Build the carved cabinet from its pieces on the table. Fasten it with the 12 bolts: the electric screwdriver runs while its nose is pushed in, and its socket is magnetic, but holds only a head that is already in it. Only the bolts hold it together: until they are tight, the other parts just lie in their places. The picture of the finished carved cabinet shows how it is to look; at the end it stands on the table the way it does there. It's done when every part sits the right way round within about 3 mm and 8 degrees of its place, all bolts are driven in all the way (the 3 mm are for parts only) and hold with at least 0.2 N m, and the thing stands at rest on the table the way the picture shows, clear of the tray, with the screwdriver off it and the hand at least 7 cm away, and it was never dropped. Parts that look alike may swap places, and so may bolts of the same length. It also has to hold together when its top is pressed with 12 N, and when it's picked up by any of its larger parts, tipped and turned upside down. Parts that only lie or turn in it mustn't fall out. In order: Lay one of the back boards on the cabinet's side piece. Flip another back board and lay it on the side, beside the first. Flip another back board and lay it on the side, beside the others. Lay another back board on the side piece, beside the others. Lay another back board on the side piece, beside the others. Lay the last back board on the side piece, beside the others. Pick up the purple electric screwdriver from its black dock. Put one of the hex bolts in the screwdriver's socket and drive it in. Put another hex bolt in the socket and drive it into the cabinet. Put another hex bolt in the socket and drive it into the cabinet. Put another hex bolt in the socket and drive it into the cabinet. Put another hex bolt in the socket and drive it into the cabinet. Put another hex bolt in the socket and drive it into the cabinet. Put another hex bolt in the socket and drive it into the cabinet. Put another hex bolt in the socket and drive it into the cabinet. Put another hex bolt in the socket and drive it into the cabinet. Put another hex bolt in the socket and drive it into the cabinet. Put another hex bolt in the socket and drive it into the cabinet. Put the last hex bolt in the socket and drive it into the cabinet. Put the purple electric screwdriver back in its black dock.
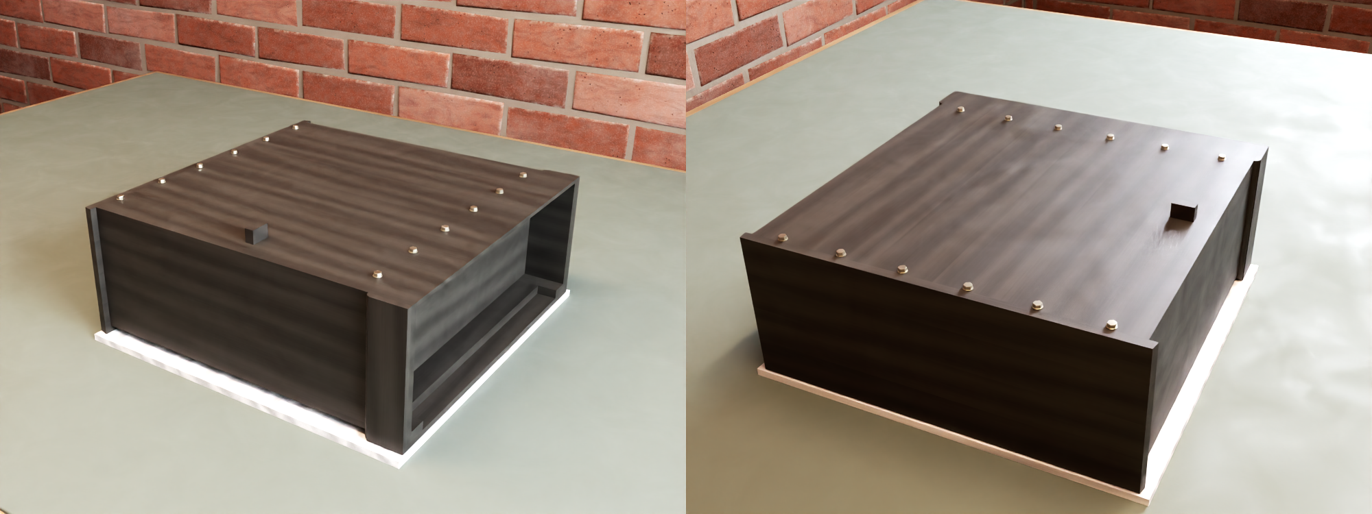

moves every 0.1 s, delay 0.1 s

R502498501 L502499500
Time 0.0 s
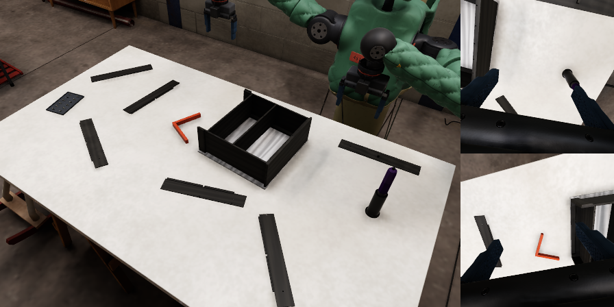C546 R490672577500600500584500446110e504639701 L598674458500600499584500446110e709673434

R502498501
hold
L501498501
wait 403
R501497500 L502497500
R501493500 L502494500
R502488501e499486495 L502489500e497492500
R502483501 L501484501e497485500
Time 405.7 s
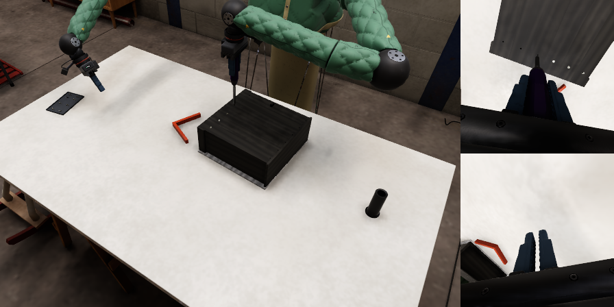C546 R358729562542587476452544576007e379636687 L504680521500600501451500413027e617642467

R463505514515525502500
R462505515515525502500
R462505515514525502500
R462508515513526503500
R461509514513526503500
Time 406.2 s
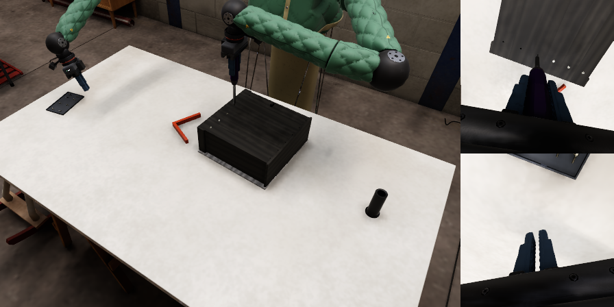C546 R338732569532593484492519598007e378634682 L504680521500600501451500413027e617643467

R462510514512525503500
R463512512510521503500e499506469
R464515512507515503500
R468515509504509502500
R477515507
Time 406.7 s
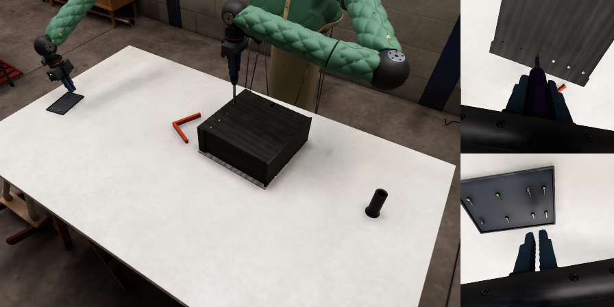C546 R320738575524597491529502596007e377635674 L504680521500600501451500413027e617642467

R487511503
R495504501
R500500501
hold
hold
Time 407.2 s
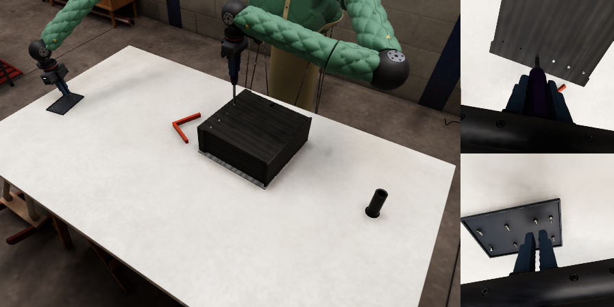C546 R311745577523597492534500594007e378639669 L504680521500600501451500413027e617642467

hold
hold
hold
hold
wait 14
R502498501500498500500 L502499500
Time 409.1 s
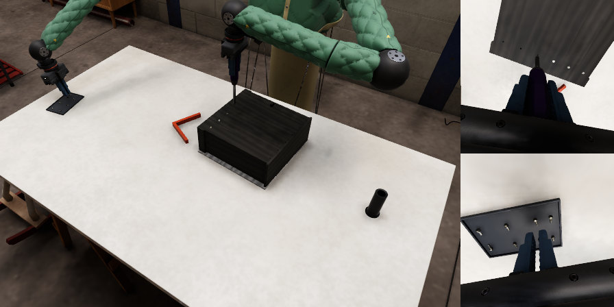C546 R311745577523597492534500594007e378639669 L504680521500600501451500413027e617642467

R502501502500495500500 L503502498
R501504502500492500500 L503503498
R501506502500492501500 L503502500
R501506501500493501500 L502500501
R501507501 L501500501
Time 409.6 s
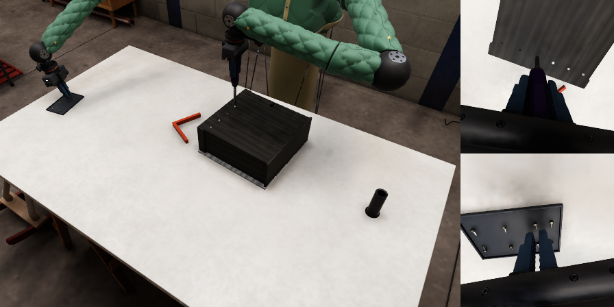C546 R311748578523597494524500597007e378640667 L504682520500600501451500413027e618643468

R501505501
R501502501
R501500501
hold
R502499501
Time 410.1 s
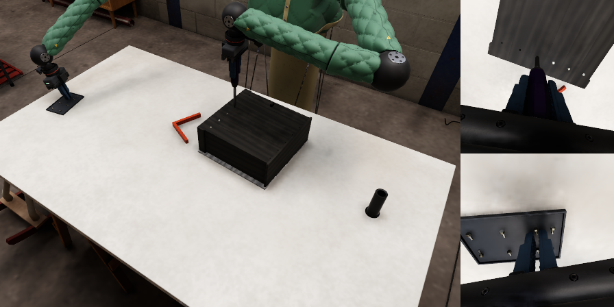C546 R311750578523597494522500598007e378642666 L504682520500600501451500413027e618643468

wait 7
R501499501500500500493
L502500501
L502502500
L502502500
L501500500
hold
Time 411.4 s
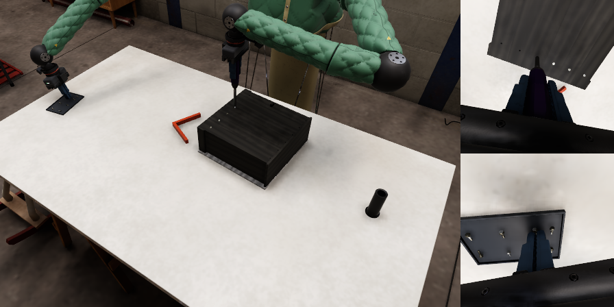C546 R311750578523597494522500598002e378642666 L504683520499600501451500413027e618644468

hold
hold
hold
R502499500
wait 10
R505495499 L502499500
R512487497 L502501501
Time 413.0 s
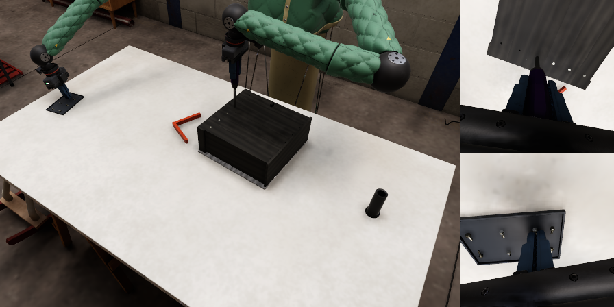C546 R311750578523597495522500598002e378642666 L504683520500600501451500413027e618644468

R521480495499497499500 L502502501
R530477492496492498500 L502502501499500500500
R537479488493486497500 L502504501
R542482486490481496500 L501506500
R547484484488477495500e500499506 L501506500
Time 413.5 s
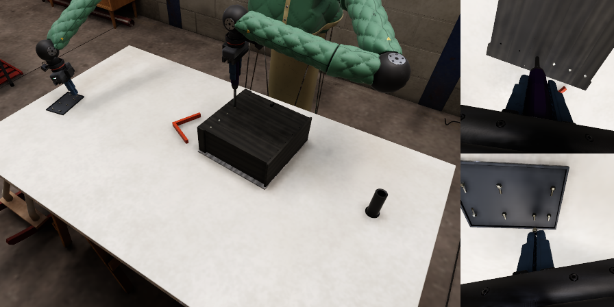C546 R324742574526596491508507599002e378637673 L504684520499600500451500413027e618645468

R548484484487475495500 L501505500e497502500
R549485484485474496500
R548486485484475496500 L502505500
R548489486484476497500
R548488484483476497500
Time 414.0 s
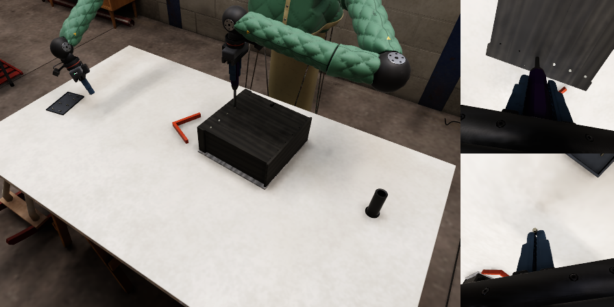C546 R348735566538591482467531589002e378635681 L504685520499600500451500413027e618644468

R548487483482475498500
R549486483481476498500
R549486484481477499500
R548487484481478499500 L501504500
R547488483480478500500
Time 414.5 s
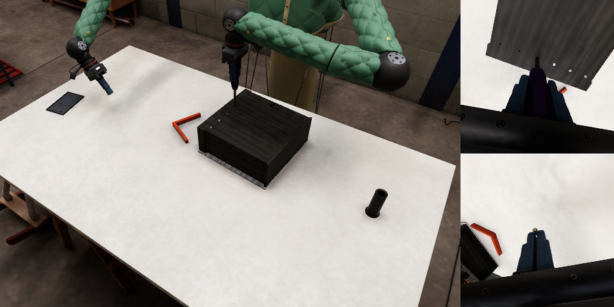C546 R372729557549583473437555554002e379638686 L504685520500600500451500413027e618645468

R548490482479478500500
R548490482479479501500 L502504500
R549489483479480501500e500510492 L502505500
R551488483477480502500
R552488483477480502500
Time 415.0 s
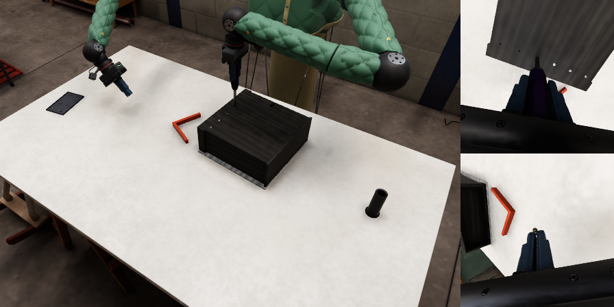C546 R396725548559572465424565504002e379642686 L504685520500600500451500413027e618645468

R550489484477482502500
R550490484476482503500
R547490485476483504500 L501505501
R548489485475484504500e502516488
R548487484475485504500
